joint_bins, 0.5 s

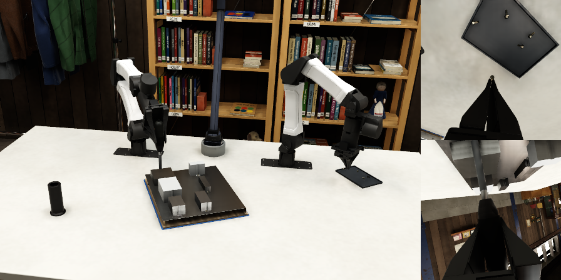R joints 34 -50 147 19 91 0, 285 -151 162, 76 49 -43, -55 84 0, 32. L joints -57 -5 122 63 84 -88, 169 517 63, 8 -6 -99, 52 85 -1, 3. Camera 1689 208 791, -91 -12 -40, -14 99 2

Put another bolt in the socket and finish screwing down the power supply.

129 130 109 144 127 128 76 188 160 90 135 98 231 0
